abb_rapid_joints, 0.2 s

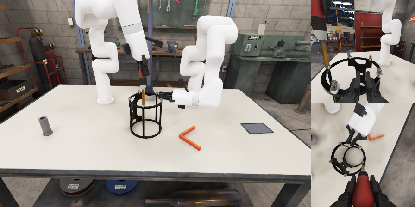R joints 14 7 19 87 12 83 99, 477 -9 370, -8 23 -97, 92 38 1, 30. L joints -8 12 6 142 79 94 -154, 379 90 204, -18 -98 0, -98 18 -1, 12. Camera 1145 40 559, -89 1 -46, 0 100 3
T_ROB_R: MoveAbsJ [13.6,7.5,19.4,86.9,11.5,82.9,99.2], vmax, fine, tool0;
T_ROB_R: g_MoveTo 30.4;
T_ROB_L: MoveAbsJ [-7.9,11.6,6.5,142.4,79.0,94.3,-154.3], vmax, fine, tool0;
T_ROB_L: g_MoveTo 12.3;

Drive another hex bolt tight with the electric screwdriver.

T_ROB_R: MoveAbsJ [13.5,7.5,19.3,88.1,11.9,82.1,98.8], vmax, fine, tool0;
T_ROB_R: g_MoveTo 0.0;
T_ROB_L: MoveAbsJ [-7.8,11.9,6.5,142.6,78.9,93.6,-154.8], vmax, fine, tool0;
T_ROB_L: g_MoveTo 12.2;
